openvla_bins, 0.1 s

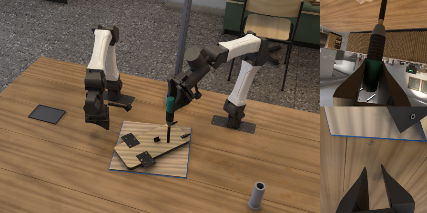R -230 82 1605, -9 76 64, 14 65 -75, 30. L 41 5 1344, -71 70 -7, 58 53 -62, 30. Camera 1150, 1 -77 -64

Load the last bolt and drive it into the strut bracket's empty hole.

128 128 129 128 128 128 104 131 128 127 128 127 125 67
